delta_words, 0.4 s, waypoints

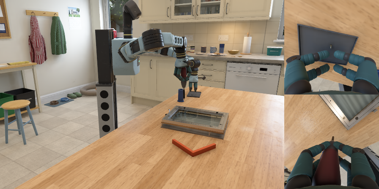R 249 285 1302, 14 99 5, -92 15 -35, 6, tips 19 -10 129, 19 12 128, -19 10 128, -19 -11 129. L 387 459 1626, -1 100 -1, -14 -1 -99, 8, tips 19 12 109, 19 -12 109, -19 -12 109, -19 12 109. Base. Camera 485, 0 28 96, 100 1 0

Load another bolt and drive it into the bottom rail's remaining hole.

R left 49 down 10 near 87 tipnear 1 cw 12 tipleft 3 close 6t498508497i502481490m502487494r502522487 L down 4 tipaway 1 ccw 1 close 1t500500500i500500501m500500500r500499499 B500500500
